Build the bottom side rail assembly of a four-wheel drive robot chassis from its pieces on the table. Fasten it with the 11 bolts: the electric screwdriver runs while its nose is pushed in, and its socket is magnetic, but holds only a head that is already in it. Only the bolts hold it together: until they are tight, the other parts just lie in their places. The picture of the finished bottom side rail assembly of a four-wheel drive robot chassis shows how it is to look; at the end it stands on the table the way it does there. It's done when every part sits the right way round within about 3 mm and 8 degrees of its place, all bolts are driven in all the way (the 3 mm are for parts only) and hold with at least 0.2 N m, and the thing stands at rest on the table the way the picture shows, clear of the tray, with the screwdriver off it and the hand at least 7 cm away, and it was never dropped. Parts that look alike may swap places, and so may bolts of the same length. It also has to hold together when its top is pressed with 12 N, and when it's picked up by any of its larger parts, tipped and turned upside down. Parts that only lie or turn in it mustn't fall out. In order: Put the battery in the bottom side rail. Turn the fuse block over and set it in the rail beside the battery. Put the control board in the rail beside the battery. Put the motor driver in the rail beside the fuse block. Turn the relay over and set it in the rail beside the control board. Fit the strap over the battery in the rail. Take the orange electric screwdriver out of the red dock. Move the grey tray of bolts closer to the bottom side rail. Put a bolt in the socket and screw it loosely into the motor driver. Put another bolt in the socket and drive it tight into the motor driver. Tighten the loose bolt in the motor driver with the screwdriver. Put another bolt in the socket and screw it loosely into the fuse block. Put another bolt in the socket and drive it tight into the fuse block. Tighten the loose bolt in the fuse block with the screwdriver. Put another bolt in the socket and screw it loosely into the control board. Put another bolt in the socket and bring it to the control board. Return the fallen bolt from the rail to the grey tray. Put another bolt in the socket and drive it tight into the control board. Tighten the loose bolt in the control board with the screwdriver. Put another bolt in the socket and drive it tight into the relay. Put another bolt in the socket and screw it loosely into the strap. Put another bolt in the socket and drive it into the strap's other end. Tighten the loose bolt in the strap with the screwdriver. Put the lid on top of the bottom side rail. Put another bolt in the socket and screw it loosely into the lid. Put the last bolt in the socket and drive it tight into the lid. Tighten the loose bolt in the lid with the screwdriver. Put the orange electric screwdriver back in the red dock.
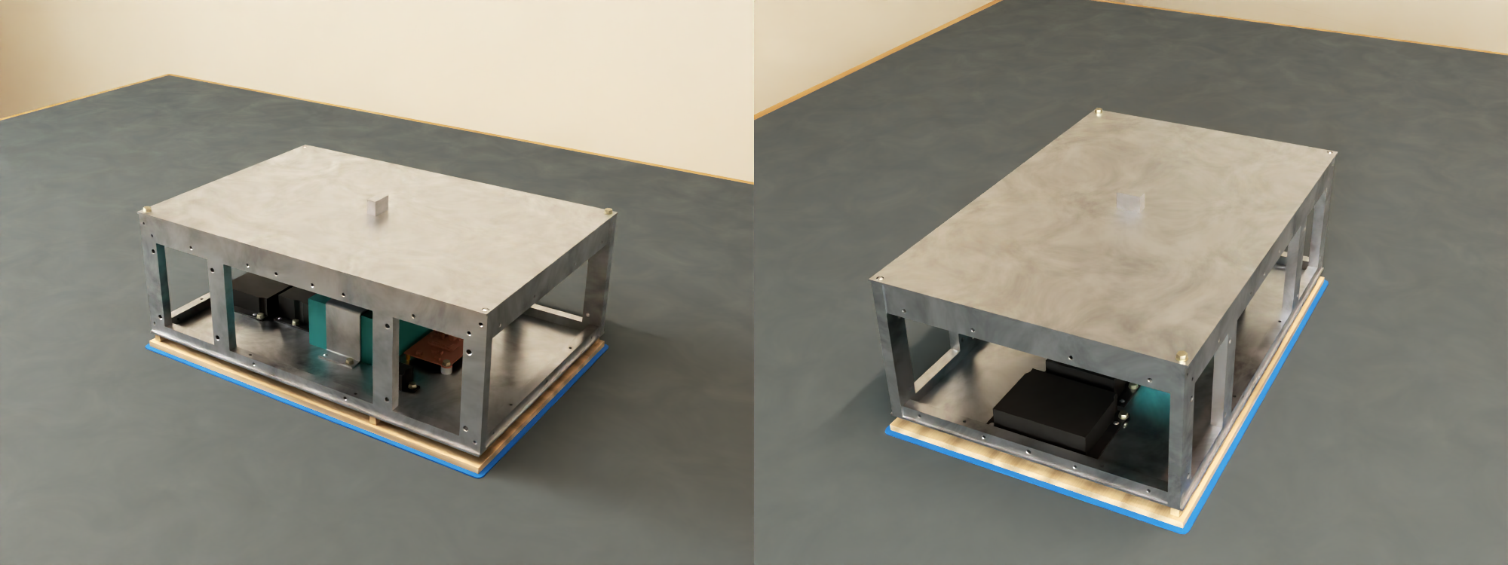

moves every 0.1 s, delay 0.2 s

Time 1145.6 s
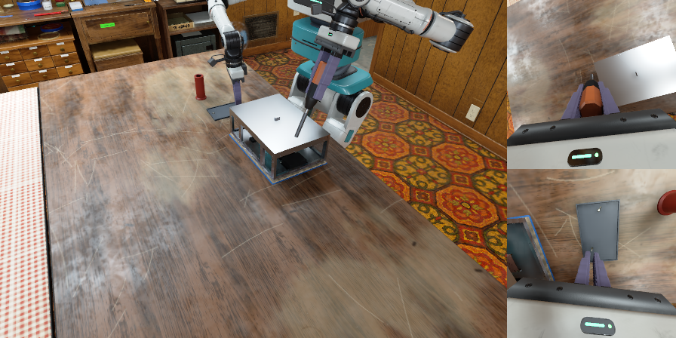C540 R482681569507600501477501597008e460598639 L539616469468591475466514593034e631581491

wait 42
R501503500
R501507501500499500500
R501510501
R501510500
R501509500
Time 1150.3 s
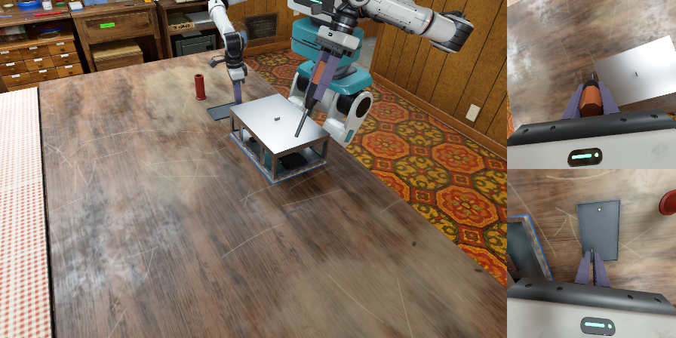C540 R483682569507600501476501597008e460599639 L539616469468591475466514593034e631581491

R501507501
R501506501
R501506500
hold
